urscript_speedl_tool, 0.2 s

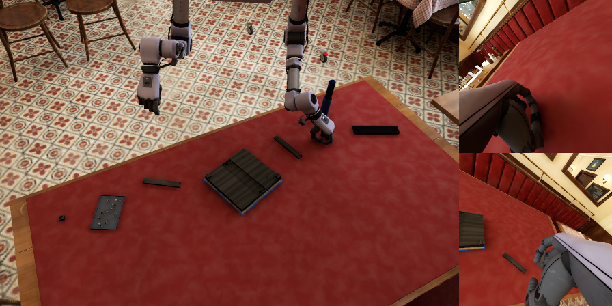R -270 932 983, -1 100 -1, -7 -1 -100, 16, tips 15 25 108, 23 68 109, 5 43 74, -11 40 66, -27 37 60. L 410 1206 1064, -1 100 1, -92 -1 39, 5, tips 15 -31 108, 22 -58 110, 5 -45 63, -12 -42 56, -28 -40 51. Base. Camera 1205, 0 77 64, 100 0 0

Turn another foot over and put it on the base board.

speedl(in_tool([0.041, 0.014, 0.007, -0.11, 0.20, -0.16]), a=5) # right
rq_move(213) # right
set_thumb([0.000, 0.000, 0.000]) # right
set_index([0.000, 0.000, 0.000]) # right
set_middle([0.000, 0.000, 0.000]) # right
set_ring([0.000, 0.000, 0.000]) # right
set_little([0.000, 0.000, 0.000]) # right
speedl(in_tool([0.001, 0.001, -0.055, 0.00, 0.00, 0.00]), a=5) # left
rq_move(255) # left
set_thumb([0.000, 0.000, 0.000]) # left
set_index([0.000, 0.000, 0.000]) # left
set_middle([0.000, 0.000, 0.000]) # left
set_ring([0.000, -0.008, -0.001]) # left
set_little([0.000, 0.000, 0.000]) # left
set_base([0.000, 0.000, 0.00])
